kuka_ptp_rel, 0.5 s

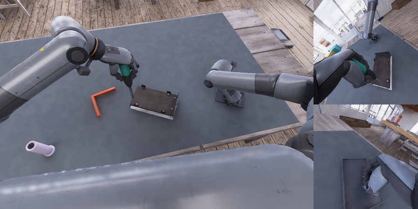R joints 40 61 -78 86 65 -93 -163, 442 -446 3, 12 -21 -97, -89 -46 -1, 0, tips 17 39 107, 24 50 109, 6 44 67, -13 41 59. L joints 34 56 -37 128 76 -68 -11, 468 62 255, -1 -2 -100, -25 97 -2, 25, tips 17 -27 123, 25 -67 125, 6 -69 124, -14 -61 121. Torso joints 717. Base. Camera 113 -8 692, 45 -6 -89, -12 -99 0

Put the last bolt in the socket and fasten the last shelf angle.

R: PTP_REL {A1 -2.90, A2 11.87, A3 -1.81, A4 24.23, A5 -14.46, A6 4.09, A7 6.15}
L: GRIP(9.7)
